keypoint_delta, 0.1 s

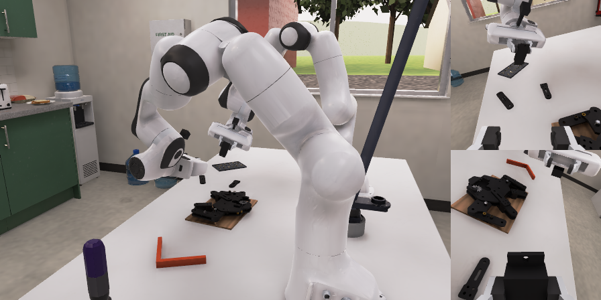R -1 385 1477, -30 39 -87, -92 -36 16, 31. L -130 362 1219, 47 15 87, 85 18 -49, 45. Camera 545, 0 26 96, 100 1 0

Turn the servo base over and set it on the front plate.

R482515456492452484499468493 L516521496491483512485493504
